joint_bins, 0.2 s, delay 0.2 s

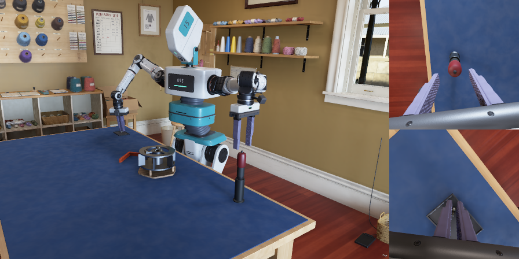R joints 33 115 -83 111 -84 49 149, 142 -569 20, -15 0 -99, -45 89 7, 11. L joints 114 67 -108 51 95 -98 66, 459 622 247, 0 0 -100, 99 -12 0, 66. Torso joints 346. Base. Camera 1505 1232 622, -75 -61 -26, -64 77 3

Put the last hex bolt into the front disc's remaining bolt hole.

132 133 131 133 130 135 124 0 128 128 128 128 128 129 128 131 129 128 128 128
